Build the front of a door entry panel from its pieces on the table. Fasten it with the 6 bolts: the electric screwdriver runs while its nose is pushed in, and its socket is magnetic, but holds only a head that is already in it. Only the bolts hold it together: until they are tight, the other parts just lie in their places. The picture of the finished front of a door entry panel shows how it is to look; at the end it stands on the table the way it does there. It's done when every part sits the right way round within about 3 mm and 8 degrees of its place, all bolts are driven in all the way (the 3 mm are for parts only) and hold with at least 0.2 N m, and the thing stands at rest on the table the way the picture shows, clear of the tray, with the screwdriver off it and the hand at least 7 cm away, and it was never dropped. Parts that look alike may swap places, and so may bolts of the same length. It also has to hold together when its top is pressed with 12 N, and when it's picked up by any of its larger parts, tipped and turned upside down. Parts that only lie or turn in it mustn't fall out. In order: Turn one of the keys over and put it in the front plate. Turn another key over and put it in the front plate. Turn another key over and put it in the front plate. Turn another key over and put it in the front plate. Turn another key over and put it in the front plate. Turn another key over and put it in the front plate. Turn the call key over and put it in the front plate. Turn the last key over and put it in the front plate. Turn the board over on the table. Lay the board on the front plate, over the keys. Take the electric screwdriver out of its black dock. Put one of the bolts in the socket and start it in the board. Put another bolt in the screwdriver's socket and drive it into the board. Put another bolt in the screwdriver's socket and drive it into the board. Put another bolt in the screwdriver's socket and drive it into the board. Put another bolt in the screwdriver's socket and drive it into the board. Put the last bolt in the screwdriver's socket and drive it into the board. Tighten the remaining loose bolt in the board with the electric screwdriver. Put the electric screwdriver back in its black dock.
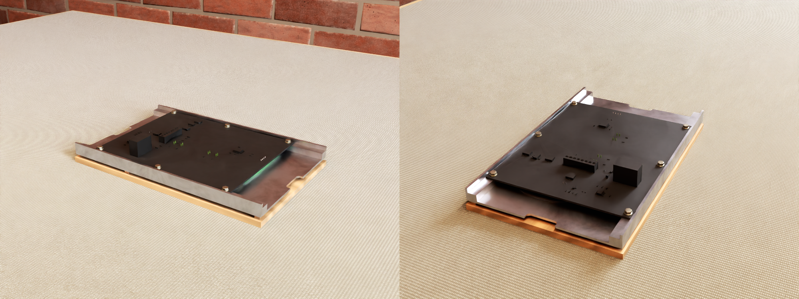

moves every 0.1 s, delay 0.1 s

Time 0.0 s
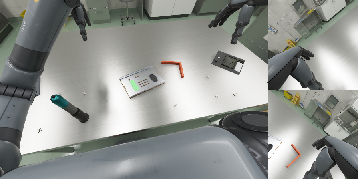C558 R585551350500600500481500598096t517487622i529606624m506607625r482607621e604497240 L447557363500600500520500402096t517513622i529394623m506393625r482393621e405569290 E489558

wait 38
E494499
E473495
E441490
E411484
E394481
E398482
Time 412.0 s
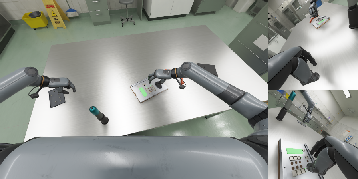C560 R534643350463593508410462521028t517525624i525569625m506569625r487541566e614584269 L395644333501600500415500447011t517473624i525434625m506456575r487460566e374562241 E500560

R502500499 L502500502
R502500499500501500500 L502501502
hold
hold
L500499500
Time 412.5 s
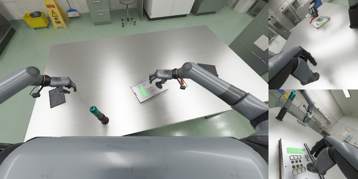C560 R534643350463593508410462522028t517525624i525569625m506569625r487541566e614583268 L395645333501600500415501447011t517473624i525434625m506456575r487460566e374562242 E500560

R500500500
hold
L501500500
hold
L500500500 B500500500
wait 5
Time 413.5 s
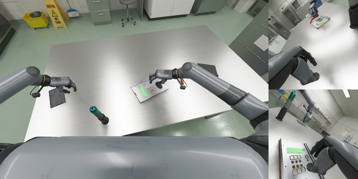C560 R534643350463593508410462522028t517525624i525569625m506569625r487541566e614583268 L395645333501600500415501447011t517473624i525434625m506456575r487460566e374562242 E500560

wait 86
R500499500 L500499500
hold
Re503505500
hold
Re505509500 Le498505498
Re505509500
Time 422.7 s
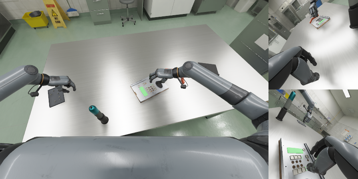C560 R534640350463593509410462522028t517525624i525569625m506569625r487541566e615582268 L395641333501600500415501447011t517473624i525434625m506456575r487460566e373561241 E500560

R500501499
Re503506500 L500500500
R500500500
hold
hold
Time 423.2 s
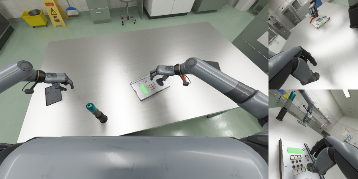C560 R534633350463593508410462522028t517525624i525569625m506569625r487541566e617579268 L395635333501600500415501447011t517473624i525434625m506456575r487460566e373556241 E500560

hold
L500500500
hold
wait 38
R504499501500501500500t500501500i500499500 L503498501t500496500i500504500
R514495502500503499500t501508498i500495499m500496499r500500499 L510494503t500495500i500505500
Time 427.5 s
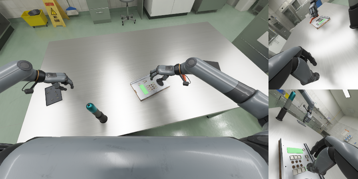C560 R535633350463593509410462523028t517525624i525569625m506569625r487541566e617579268 L396635334501600500415501447009t517472624i525435625m506456575r487460566e373556241 E500560

R527493504501507498500t501517496i499491498m500492498r500500497 L520490506499499500500t500495500i500505500
R539497506501516496500t502525492i499487496m500488496 L531491509496497500500t500498499i500503499
R547502507501524495500t499495502i500502501m500501501r500499500 L539495512494496500500t500491497i499509497m500500499r500500499
R550504509501527495500t499487504r500500503e517468478 L544497515492495499500t502483494i499517493m500500497r500500497
R550503510501527496500t499485504r500500503 L545498516492494499500t502477491i498522490
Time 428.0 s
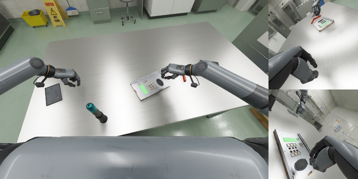C560 R556632354475595520420468550014t517533623i525563624m506564624r487540565e625567258 L413631339502600491418496443000t517460621i524448622m506456573r487460565e373558248 E500560

R551502510501525497500 L545500515492493499500t502483493i499516492m500500497r500500497
R552501509500524498500 L545501515492494499500i499514493m500500497r500500497
R553500509499523498500 L546502515492494499500t503487495i499512494m500500497r500500497
R553500510499522499500 L546502516493494499500t501509503i501491503m500500504r500500505
R555501510498521499500 L546503516493494499500
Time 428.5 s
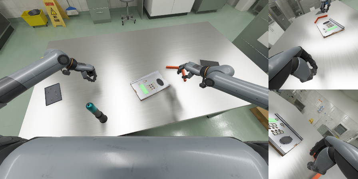C560 R585632360489596527448471581021t517528624i525566625m506566625r487540567e628558250 L438631347505597476425488435000t516459621i524448622m506457570r487460562e380570264 E500560

R556501510497521499500 L545503517493494498500i501493503
R555500511497520500500 L544503517493494498500t500503501r500500501
R554499511496519500500 L544502516493495498500m500500501
R554497512495518500500 L545503516493495498500
R554497513494517501500 L544504517493495498500
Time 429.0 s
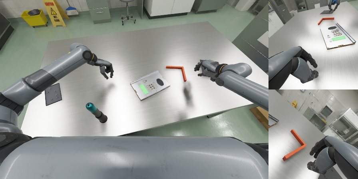C560 R615632366498598522480478596021t517528624i525566625m506566625r487540567e627562247 L462633356511592463431480430001t517466623i525441625m506456575r487460567e393580281 E500560

R554497513493516501500 L543504518494495497500e530507528
R554497513493515501500 L542504519494495497500
R553496512492514501500 L541504518494495497500
R551495512492513500500 L539503516494496497500
R546494511492512500500 L532503514495496497500
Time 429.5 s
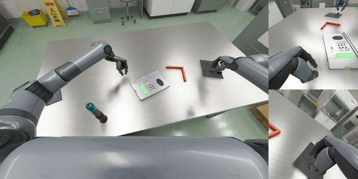C560 R646630373500600507510493599021t517528624i525566625m506566625r487540567e625564259 L487635366520585452437474427001t517466623i525441625m506456575r487460567e411583296 E500560

R540495509493509500500 L526503512496497497500
R531496507495505500500 L521503510497498497500
R523499506497503500500 L517503508497498497500
R515503504 L513502507497498497500
R509505502 L509501506498498497500
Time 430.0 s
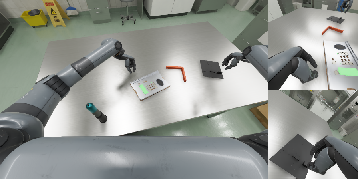C560 R659630376499600500518500598021t517528624i525566625m506566625r487540567e620566271 L497637370526581447438472427001t517466623i525441625m506456575r487460567e423584302 E500560

L504500503499499498500
R501501500
hold
hold
hold
